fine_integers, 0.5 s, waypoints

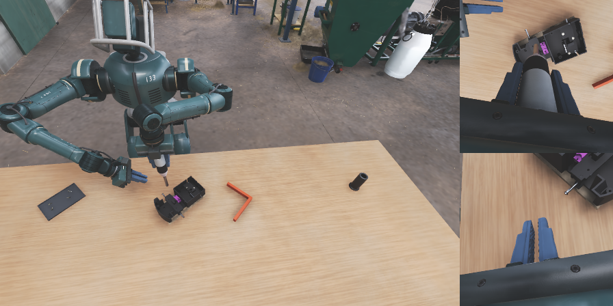R 449 2 81, -9 66 -75, 99 10 -4, 8. L 510 103 249, -1 0 -100, 1 100 0, 37. Base. Camera 1007 230 863, -64 15 -75, 16 99 6
44859,240,8074,-17047,-18496,-6017,760,50973,10338,24912,-201,-31336,-66,3659,0,0,0

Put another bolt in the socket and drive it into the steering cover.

45035,-11576,6803,-19139,-19683,-3910,880,54338,785,24940,-195,-31399,-30,0,0,4,0
